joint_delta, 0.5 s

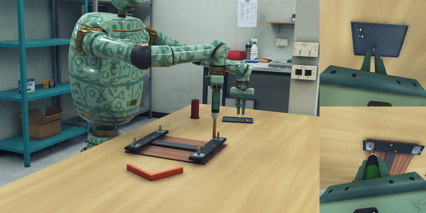R joints 92 22 -79 69 119 -117 65, 603 -147 164, 0 -1 -100, 34 -94 0, 30. L joints 72 49 -71 75 104 -99 150, 559 370 37, 0 -1 -100, -99 -11 0, 12. Torso joints 274. Base. Camera 1163 -1779 502, -43 88 -20, 90 44 2

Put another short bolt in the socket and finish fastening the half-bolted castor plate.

R501500500501501499501471 L491493499494488513496500
